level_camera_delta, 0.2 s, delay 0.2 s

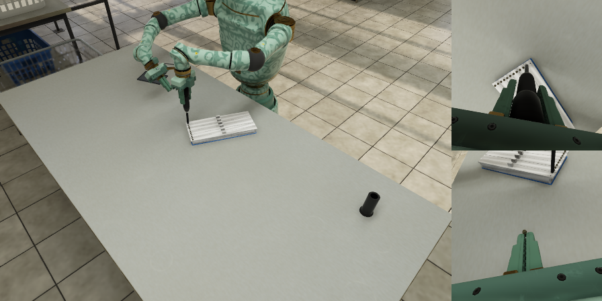R -292 877 1348, 59 67 -45, -60 0 -80, 2. L -183 800 1146, -1 100 -1, 52 2 85, 34. Base. Camera 965, -1 70 72, 100 1 0

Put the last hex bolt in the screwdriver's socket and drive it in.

R534495459485500480498 L499505500501500499490 B500500500
